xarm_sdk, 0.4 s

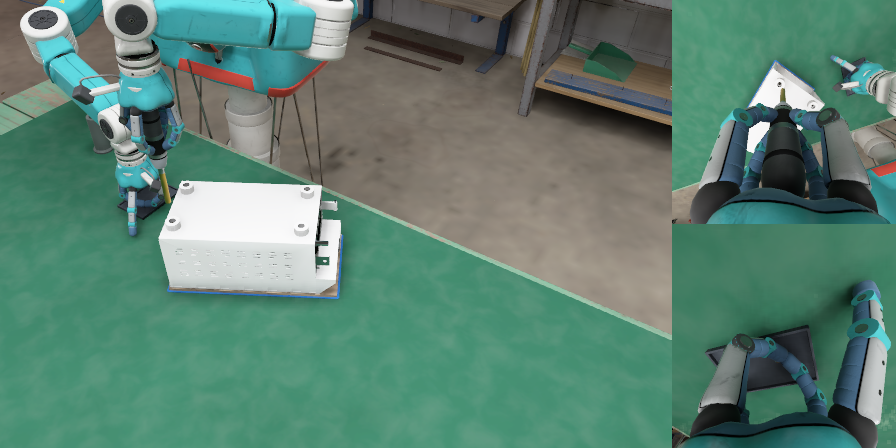R 436 35 7, -1 0 -100, 43 -90 0, 0, tips 0 -4 110, 86 0 116, 0 5 110, -91 0 113. L 552 239 307, 1 -3 -100, 26 -96 3, 22, tips 0 17 123, 18 0 122, 0 -18 122, -17 0 122. Base. Camera 1129 886 848, -66 -36 -66, -48 87 0
right.set_servo_cartesian([436.3, 34.9, 6.8, -179.9, 0.6, 25.2])
right.set_gripper_position(0)
right.move_thumb(0.0, -4.4, 110.0)
right.move_index(86.1, 0.0, 116.2)
right.move_middle(0.0, 4.5, 110.1)
right.move_ring(-90.6, 0.0, 113.4)
left.set_servo_cartesian([552.4, 239.4, 306.8, 178.0, 0.2, 15.2])
left.set_gripper_position(149)
left.move_thumb(0.0, 17.1, 122.5)
left.move_index(18.2, 0.0, 122.3)
left.move_middle(0.0, -18.4, 121.9)
left.move_ring(-17.2, 0.0, 122.0)
base.move(0.0, 0.0, 0.0)

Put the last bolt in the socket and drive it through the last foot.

right.set_servo_cartesian([423.8, 25.9, 43.9, -175.0, -0.8, 13.7])
right.move_thumb(0.0, -3.1, 108.4)
right.move_index(85.2, 0.0, 116.4)
right.move_middle(0.0, 0.6, 106.9)
right.move_ring(-89.3, 0.0, 114.1)
left.set_servo_cartesian([517.3, 222.3, 302.9, 171.4, 2.6, 17.8])
left.set_gripper_position(50)
left.move_thumb(1.0, -9.9, 104.5)
left.move_index(-18.8, 4.0, 92.8)
left.move_middle(5.0, 15.6, 96.9)
left.move_ring(15.8, 4.0, 97.0)
base.move(0.1, 0.0, 0.0)
